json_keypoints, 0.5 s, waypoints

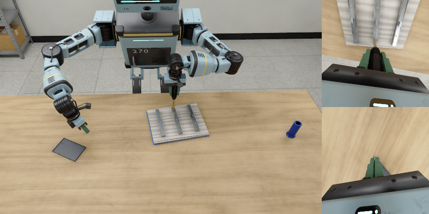R 581 -332 849, -1 28 -96, 79 59 17, 2. L 396 135 927, -1 1 -100, -1 -100 -1, 29. Base. Camera 1385 19 1871, -68 3 -73, 4 100 0
{"right": {"points": [581.7, -366.2, 964.3, 572.6, -338.5, 847.4, 589.5, -325.7, 851.1]}, "left": {"points": [398.1, 133.9, 1047.1, 396.2, 110.5, 926.8, 396.5, 159.8, 927.3]}, "base": [0.0, 0.0, 0.000]}

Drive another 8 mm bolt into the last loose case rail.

{"right": {"points": [542.6, -288.5, 947.0, 531.6, -221.4, 847.6, 551.3, -217.8, 849.8]}, "left": {"points": [398.1, 134.0, 1043.9, 396.3, 125.2, 923.8, 396.5, 145.4, 924.0]}, "base": [0.1, 0.2, 0.000]}
